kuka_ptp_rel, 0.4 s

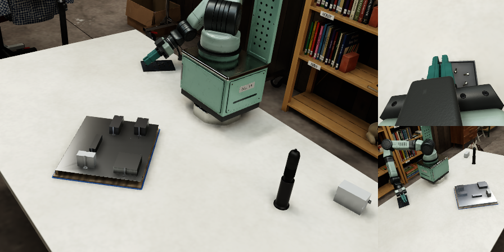R joints 145 78 39 115 45 18 -155, 38 -442 802, 77 -25 -58, -31 -95 0, 6. Camera 1040 1032 1687, -54 -62 -57, -78 62 7

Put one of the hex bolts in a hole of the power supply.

PTP_REL {A1 -17.53, A2 -12.89, A3 -4.09, A4 6.28, A5 3.23, A6 -2.88, A7 8.96}
GRIP(4.9)
